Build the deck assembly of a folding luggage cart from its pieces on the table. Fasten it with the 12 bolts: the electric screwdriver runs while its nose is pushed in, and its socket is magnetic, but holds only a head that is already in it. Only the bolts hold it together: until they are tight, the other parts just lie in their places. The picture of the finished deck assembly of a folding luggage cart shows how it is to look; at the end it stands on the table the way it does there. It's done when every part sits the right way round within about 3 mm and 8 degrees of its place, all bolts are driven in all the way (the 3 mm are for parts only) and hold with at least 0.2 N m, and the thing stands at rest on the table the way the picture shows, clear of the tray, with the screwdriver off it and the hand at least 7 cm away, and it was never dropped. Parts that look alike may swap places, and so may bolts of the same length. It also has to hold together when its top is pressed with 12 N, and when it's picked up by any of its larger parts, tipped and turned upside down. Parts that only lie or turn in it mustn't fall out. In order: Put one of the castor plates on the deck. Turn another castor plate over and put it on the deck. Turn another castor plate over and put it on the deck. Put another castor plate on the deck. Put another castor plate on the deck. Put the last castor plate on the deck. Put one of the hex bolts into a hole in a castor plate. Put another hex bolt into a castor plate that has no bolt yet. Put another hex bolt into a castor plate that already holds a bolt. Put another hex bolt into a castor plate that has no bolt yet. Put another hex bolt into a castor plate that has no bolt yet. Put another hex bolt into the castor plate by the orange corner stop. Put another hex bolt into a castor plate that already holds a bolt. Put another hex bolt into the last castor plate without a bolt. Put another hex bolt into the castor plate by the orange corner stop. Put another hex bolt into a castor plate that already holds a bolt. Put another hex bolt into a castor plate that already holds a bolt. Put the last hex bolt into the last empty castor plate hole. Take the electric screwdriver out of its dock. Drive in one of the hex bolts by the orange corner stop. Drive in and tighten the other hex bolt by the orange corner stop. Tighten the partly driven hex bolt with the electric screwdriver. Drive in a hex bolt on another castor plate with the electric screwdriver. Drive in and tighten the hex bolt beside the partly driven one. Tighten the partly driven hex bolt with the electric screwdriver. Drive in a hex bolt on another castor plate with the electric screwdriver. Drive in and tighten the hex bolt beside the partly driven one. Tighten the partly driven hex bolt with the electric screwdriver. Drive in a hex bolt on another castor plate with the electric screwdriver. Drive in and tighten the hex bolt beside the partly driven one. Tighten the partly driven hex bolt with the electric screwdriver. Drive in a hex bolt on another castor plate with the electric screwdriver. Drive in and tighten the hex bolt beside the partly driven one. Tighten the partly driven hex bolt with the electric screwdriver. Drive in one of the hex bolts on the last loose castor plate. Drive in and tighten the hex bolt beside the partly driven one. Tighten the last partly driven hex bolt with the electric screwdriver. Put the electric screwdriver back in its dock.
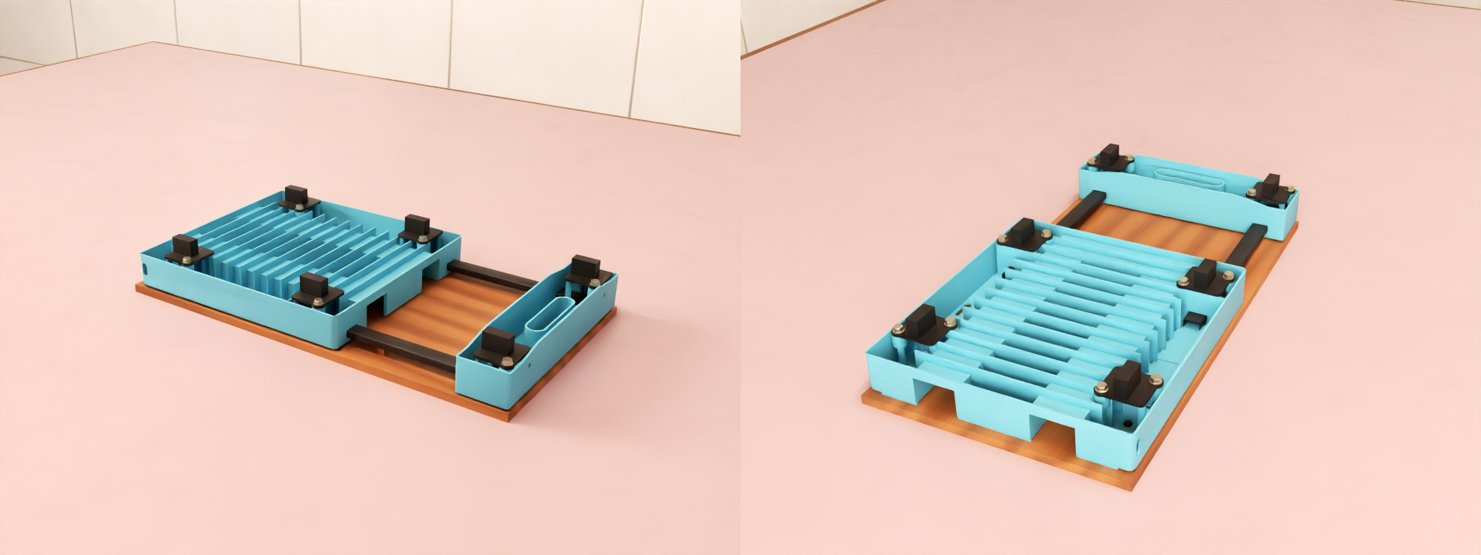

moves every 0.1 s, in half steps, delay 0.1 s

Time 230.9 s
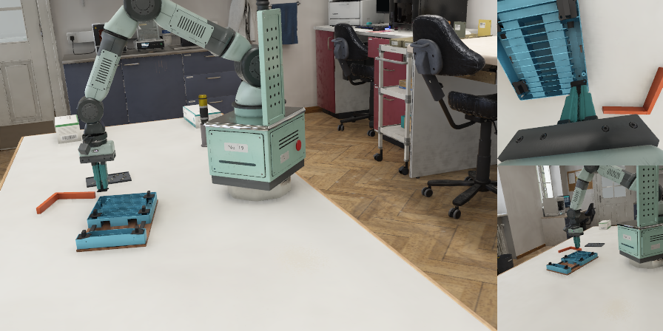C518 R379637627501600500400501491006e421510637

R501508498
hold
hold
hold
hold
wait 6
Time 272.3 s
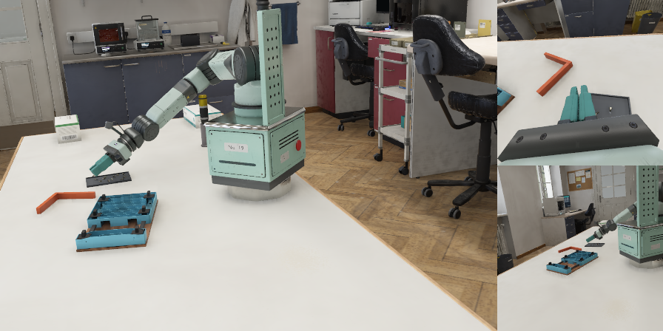C518 R357640679430550450442500581006e459568740

R554452442520500471500
R557464439523500470500
R558476437523500470500
R559484435522500468500
R559490440522502468500e441442463
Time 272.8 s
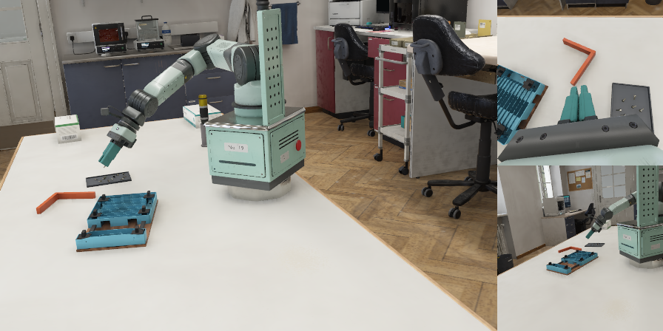C518 R372629663446575462442500582006e457555739

R560496442521502470500
R559498440521502470500
R560500438524500469500e425454435
R560504438524500469500
R559506440521500470500
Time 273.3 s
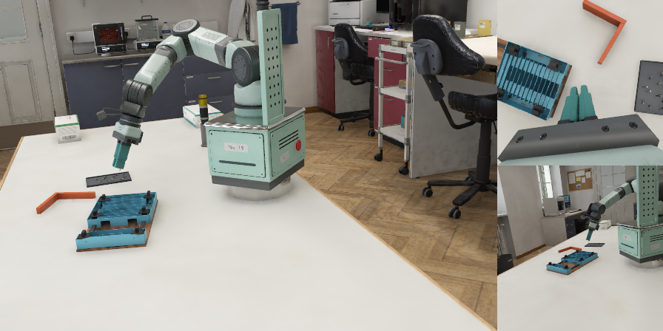C518 R388629647470593480443499582006e440541727

R562508439522502468500
R560512442522502468500e432494417
R560516442522500468500
R555518445518500471500
R551520449518502473500e452520422
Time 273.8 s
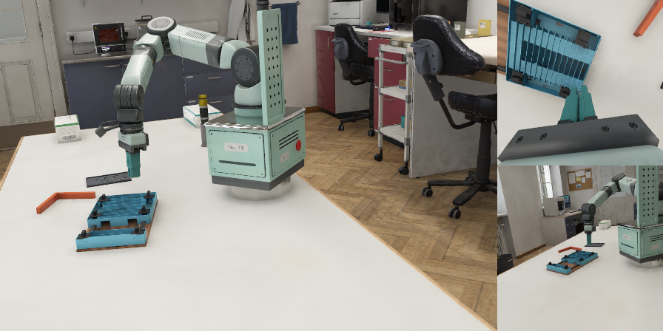C518 R403632631497600499444500583006e422537706

R536516465514502482500
R521510480507500488500
R510504491502500494500
hold
hold
